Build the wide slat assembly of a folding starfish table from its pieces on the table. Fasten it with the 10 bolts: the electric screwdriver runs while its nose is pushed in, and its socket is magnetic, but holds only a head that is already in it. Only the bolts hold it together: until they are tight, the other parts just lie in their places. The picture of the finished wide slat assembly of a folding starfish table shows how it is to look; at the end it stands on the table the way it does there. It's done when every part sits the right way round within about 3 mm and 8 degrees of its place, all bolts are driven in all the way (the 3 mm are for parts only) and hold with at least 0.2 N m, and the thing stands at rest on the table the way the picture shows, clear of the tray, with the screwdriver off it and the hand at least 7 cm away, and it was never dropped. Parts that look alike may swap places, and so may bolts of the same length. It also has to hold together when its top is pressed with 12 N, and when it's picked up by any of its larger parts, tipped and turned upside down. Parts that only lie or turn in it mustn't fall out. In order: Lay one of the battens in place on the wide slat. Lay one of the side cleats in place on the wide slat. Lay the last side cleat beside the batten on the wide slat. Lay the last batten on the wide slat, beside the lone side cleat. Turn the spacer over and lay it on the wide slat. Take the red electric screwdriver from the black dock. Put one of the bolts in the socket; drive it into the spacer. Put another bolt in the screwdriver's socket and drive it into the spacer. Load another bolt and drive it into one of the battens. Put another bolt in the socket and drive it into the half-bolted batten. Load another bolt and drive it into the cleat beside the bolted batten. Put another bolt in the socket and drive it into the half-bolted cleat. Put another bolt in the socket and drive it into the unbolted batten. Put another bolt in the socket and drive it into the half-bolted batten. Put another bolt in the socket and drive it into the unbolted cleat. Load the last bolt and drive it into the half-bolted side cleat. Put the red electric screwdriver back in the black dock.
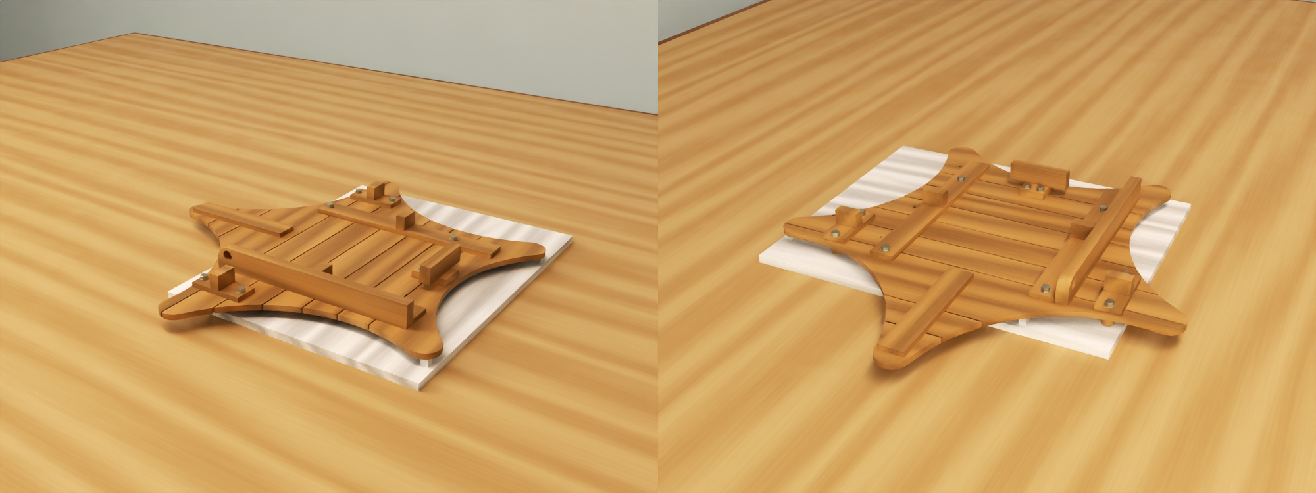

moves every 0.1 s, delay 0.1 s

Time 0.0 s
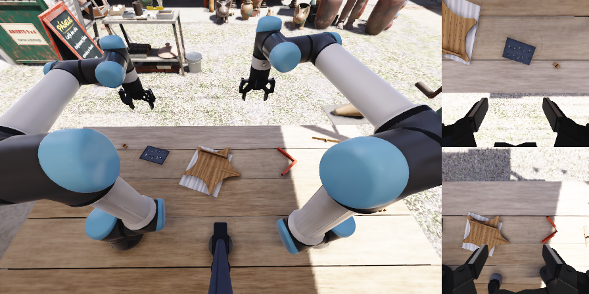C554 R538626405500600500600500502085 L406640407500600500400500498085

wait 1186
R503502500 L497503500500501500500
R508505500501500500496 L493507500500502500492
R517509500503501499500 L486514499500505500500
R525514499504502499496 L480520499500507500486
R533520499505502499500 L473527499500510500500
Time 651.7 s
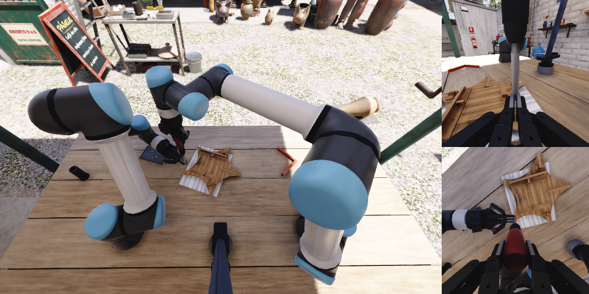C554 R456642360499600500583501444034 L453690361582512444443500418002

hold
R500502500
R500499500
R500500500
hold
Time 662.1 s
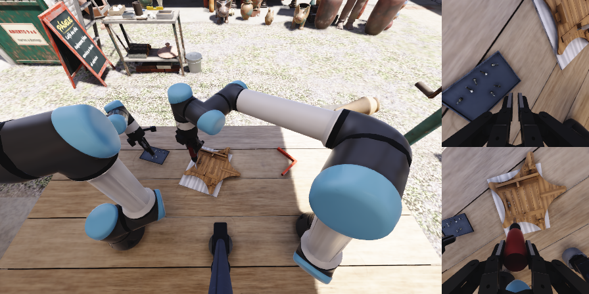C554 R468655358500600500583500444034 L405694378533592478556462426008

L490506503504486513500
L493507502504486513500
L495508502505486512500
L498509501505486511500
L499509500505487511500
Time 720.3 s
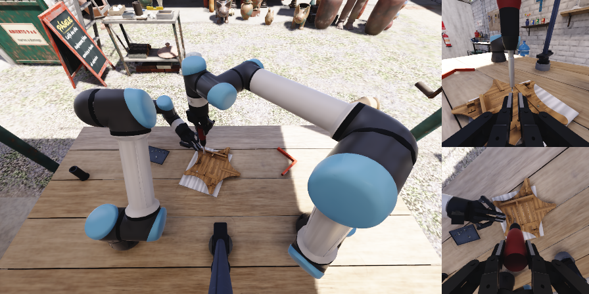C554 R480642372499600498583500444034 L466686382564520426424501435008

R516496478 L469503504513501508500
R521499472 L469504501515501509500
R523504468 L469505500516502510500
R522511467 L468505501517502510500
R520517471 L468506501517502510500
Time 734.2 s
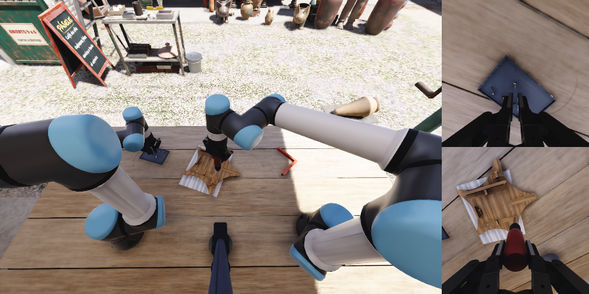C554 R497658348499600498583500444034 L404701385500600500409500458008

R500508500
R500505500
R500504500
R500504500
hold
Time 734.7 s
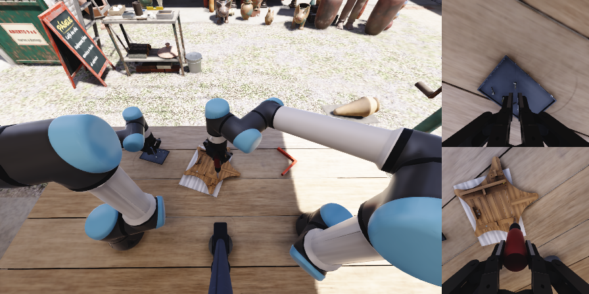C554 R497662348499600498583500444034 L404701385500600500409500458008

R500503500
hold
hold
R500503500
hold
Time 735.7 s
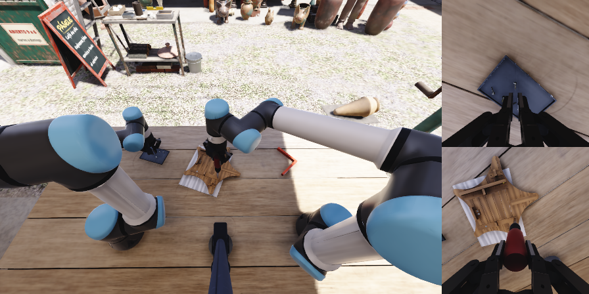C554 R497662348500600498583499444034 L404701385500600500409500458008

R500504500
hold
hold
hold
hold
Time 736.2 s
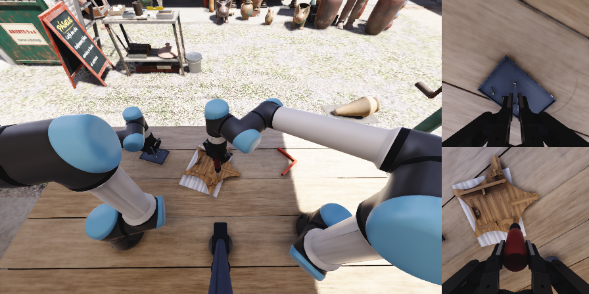C554 R497663348500600498583499444034 L404701385500600500409500458008

R501504499
hold
R500503500
R500503500
R500504500
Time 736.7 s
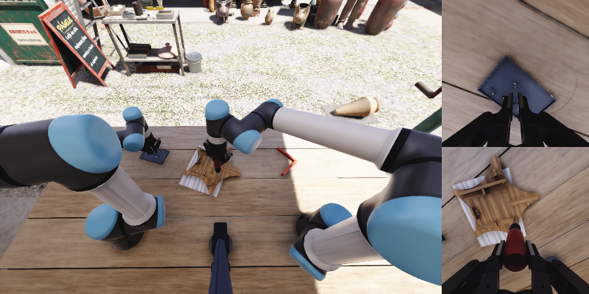C554 R497663348500600498583499444034 L404701385500600500409500458008

hold
hold
hold
R500504500
hold
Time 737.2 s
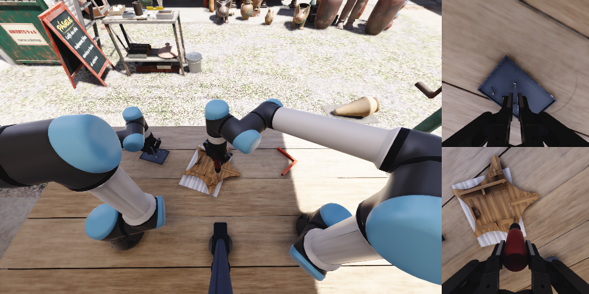C554 R497663348500600498583499444034 L404701385500600500409500458008

hold
hold
R501504499
hold
hold
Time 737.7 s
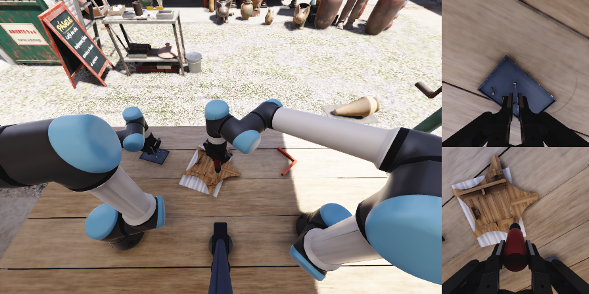C554 R497663348500600498583499444034 L404701385500600500409500458008

R500504500
hold
hold
hold
hold
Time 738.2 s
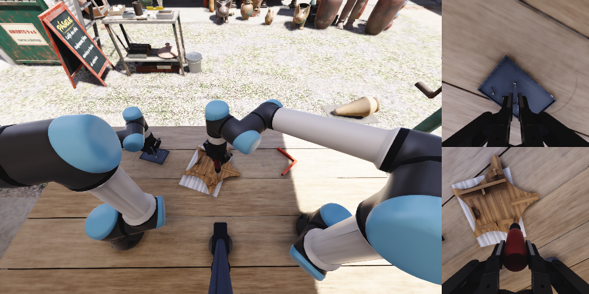C554 R497664348500600498583499445034 L404701385500600500409500458008

R500504500 L500502500
L500506500
L500511500500499500500
L500516500
L500517500
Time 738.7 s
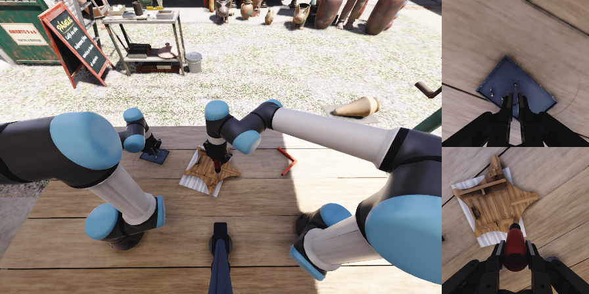C554 R497664348500600498583499444034 L404704385500600499410500457008

L500512500
L500507500
hold
L500502500
hold
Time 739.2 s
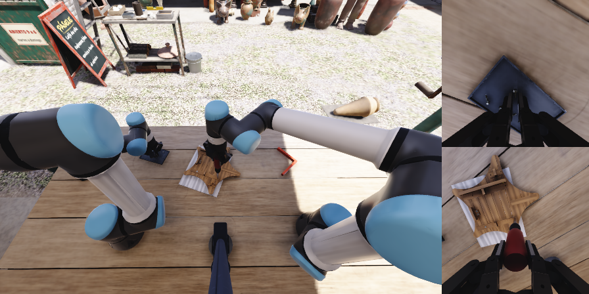C554 R497664348500600498583499444034 L404709385500600500410500457008

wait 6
L500501500500500500495
hold
hold
hold
hold
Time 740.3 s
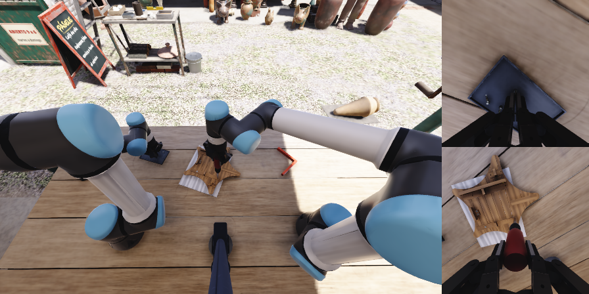C554 R497664348500600498583499444034 L404709385500600500410500457002

hold
hold
hold
hold
hold
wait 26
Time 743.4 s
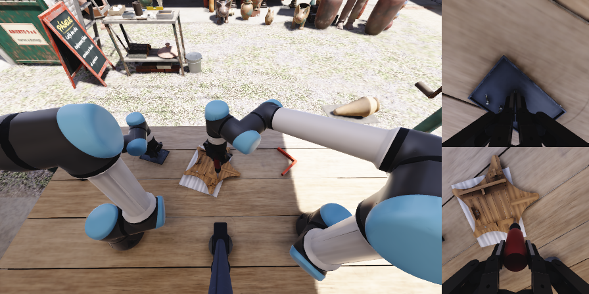C554 R497664348500600498583499444034 L404709385500600500410500457002

hold
L501499500
L501496500
L505490499499499499500
L510485498498498497500
L519481497496496495500
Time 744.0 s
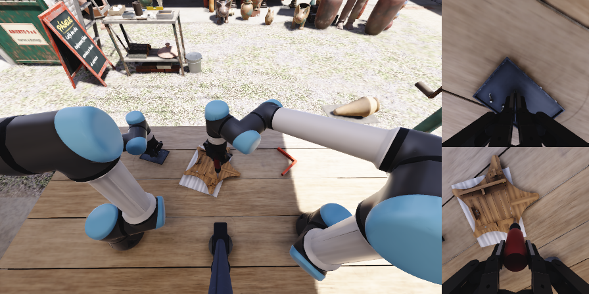C554 R497664348500600498583499444034 L406706384501600499410501456002

L529478495494494493500
L538478494493492491500
L545480492491491489500
L549484491490491488500
L551488492489491488500
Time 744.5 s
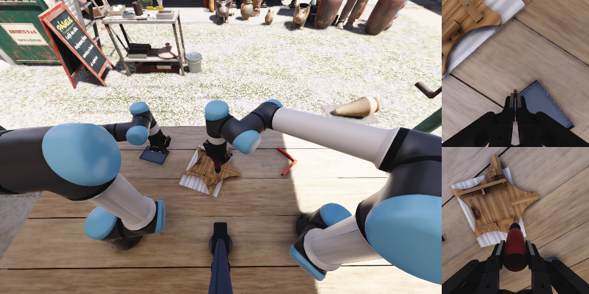C554 R497664348500600498583499444034 L428695381519597487419508442002

L552493492488491489500
L553497491488490489500
L552501491488490489500
L551505491488491489500
L550510491488492489500
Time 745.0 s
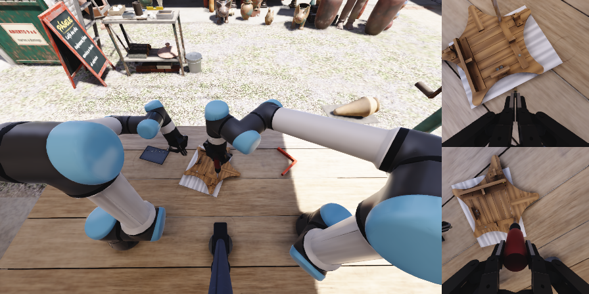C554 R497664348500600498583499444034 L456694376539587471431507428002

L546514491488492489500
L539517491488492490500
L531517492489493492500
L522516493491494494500
L513514494494496495500
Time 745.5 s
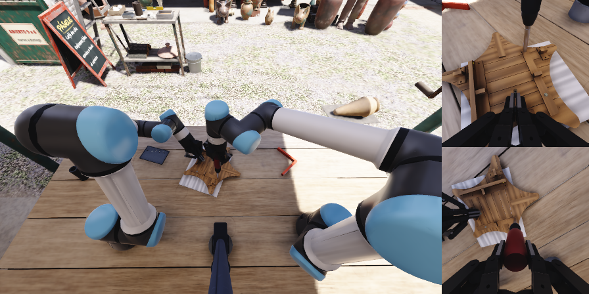C554 R497664348500600498583499444034 L475701372554575461441501419002

L507511496497497497500
L502507499
L500504500
L500503500
hold
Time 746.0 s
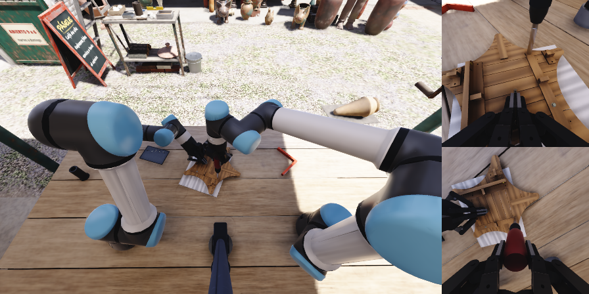C554 R497664348500600498583499444034 L477705371558571461444500417002

hold
hold
hold
L500502500500500500500
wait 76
R501502500
R500499500
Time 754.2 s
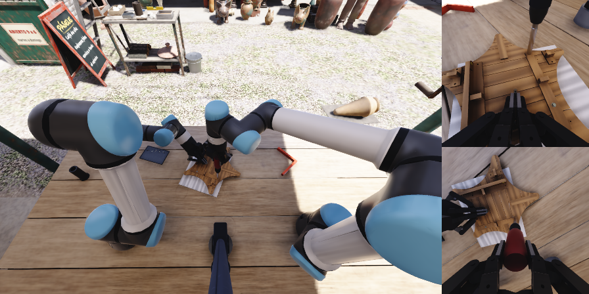C554 R497664348500600498583499444034 L477705371559571460444500417002

R500494500
R499486500 L500501500
R499475502 L500498500500500500500
R497465504 L500494500499500499500
R496458506 L500489500497500496500
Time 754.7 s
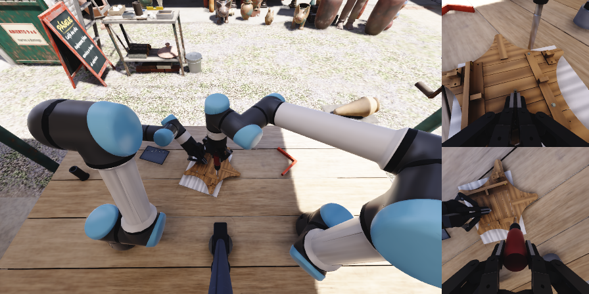C554 R496656349499600499583500444034 L477704371559570460444500417002

R493455508 L499487500495500492500
R489460513 L499487501492501489500
R484468519 L499487501489501486500
R478479527 L498487502488500484500
R474488533 L498488502489500484500
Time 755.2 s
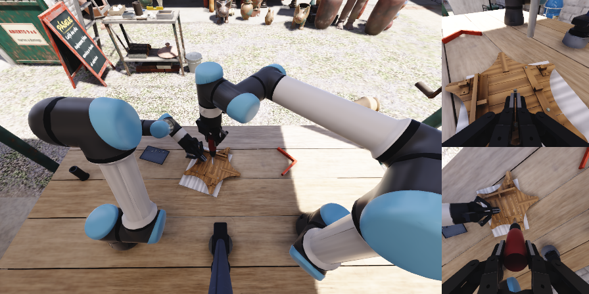C554 R490635356499600499583500444034 L477697371570553452444500417002

R474493534 L498488502489500484500
R476495530500500500500 L498488502488501484500
R482497521 L497489502489501484500
R490498512 L498491501491500486500
R496498505 L499494501493500490500
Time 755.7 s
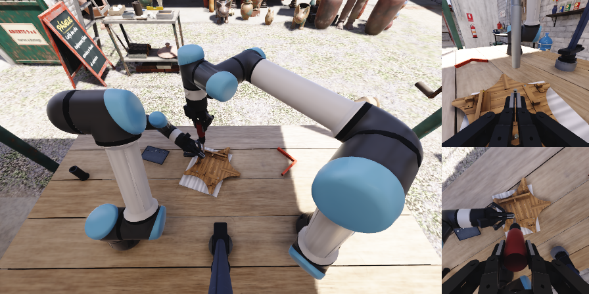C554 R478632370500600498583499444034 L476691372581522446444500417002

L499497501495501494500
R500499500
hold
L500499500
hold
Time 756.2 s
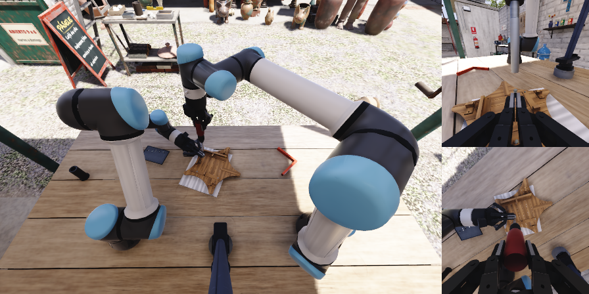C554 R478632371500600498583499444034 L475689372582512444444500417002

hold
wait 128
R500503500
R501507499
R501511499
R500512499
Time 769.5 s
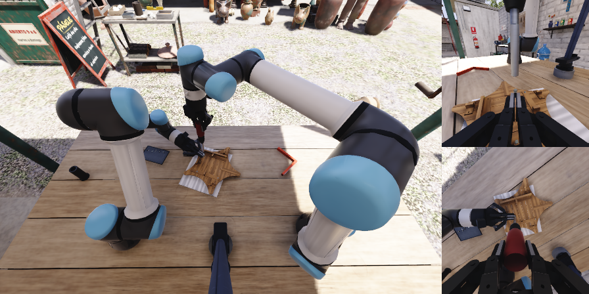C554 R478634371500600498583499444034 L475689372582512444444500417002

R500511500
R500508500
R500506500
R500505500
R500505500
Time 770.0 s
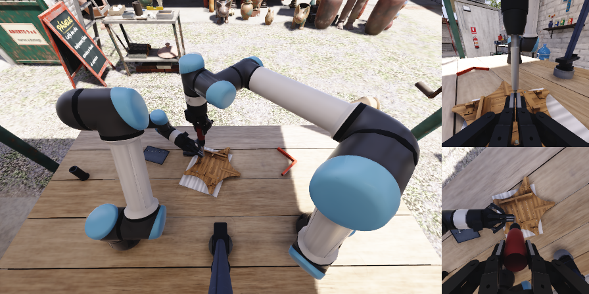C554 R478640371500600498583499444034 L475689372582512444444500417002

R500505500
R500506500
R500505500
hold
hold
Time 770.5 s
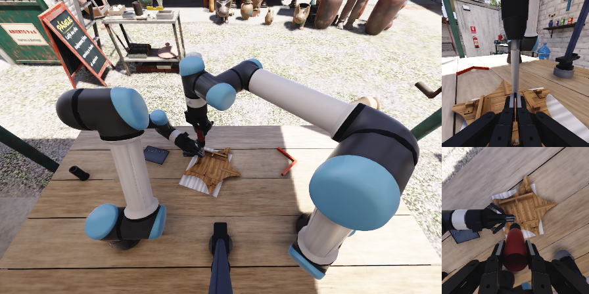C554 R478641371500600498583499444034 L475690372582513444444500417002

hold
hold
R500503500
R500504500
R500504500
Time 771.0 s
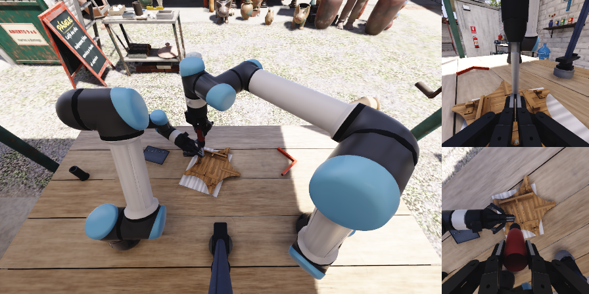C554 R478642371499600498583500444034 L475689372582513444444500417002

R499504500
R499504501
hold
R500501500
R500499500
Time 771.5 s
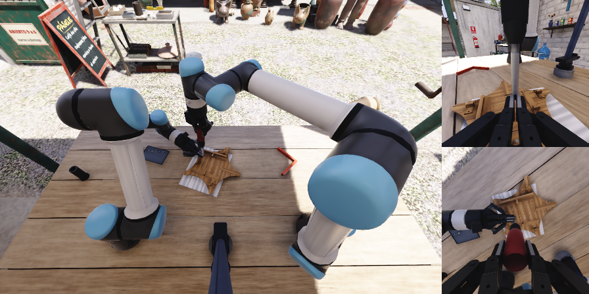C554 R478642371499600498583500444034 L475690372582513444444500417002

R500499500
hold
hold
hold
hold
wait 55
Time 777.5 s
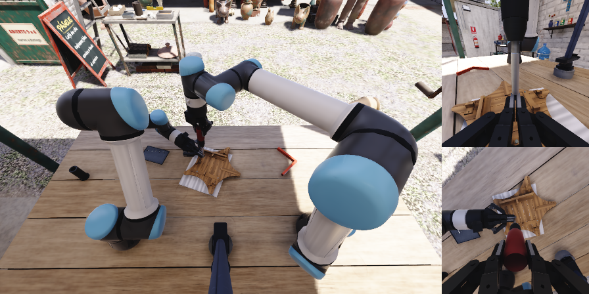C554 R478641371499600498583500444034 L475689372582513444444500417002

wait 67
L500500500500500500514
L500500500500500500504
hold
hold
L499499501
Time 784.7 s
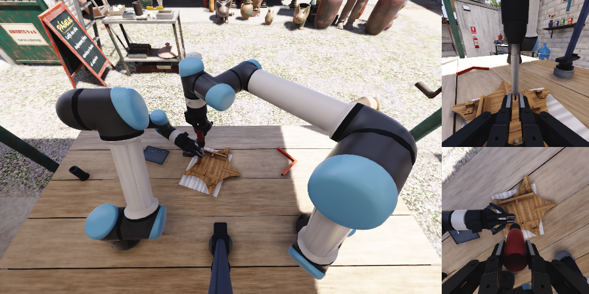C554 R478642371500600498583499444034 L475689372582513444444500417010

L496498503
L491496506
L484493509501500500500
R501500498 L478493512503500501500
R501499494 L474494513506501503500
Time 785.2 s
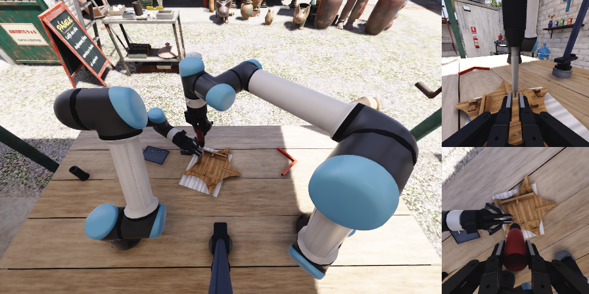C554 R478642371500600498583499444034 L470687375582514445444501417010

R502498488 L473497512510502505500
R505497479 L473501509514502506500
R507497471 L473503507516503508500
R508501464 L474504506517504509500
R508507461 L474505506517504509500
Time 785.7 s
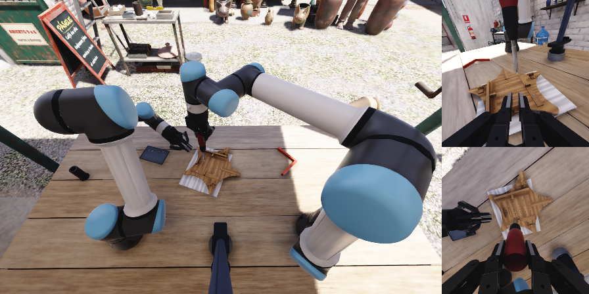C554 R480641362499600498583500444034 L457687380578532447441511420010

R508514464 L474505505517504509500
R508520468 L474505505517505509500
R506522476 L475505506517506510500
R504520483 L474505506516507510500
R503514490 L473505506516507510500
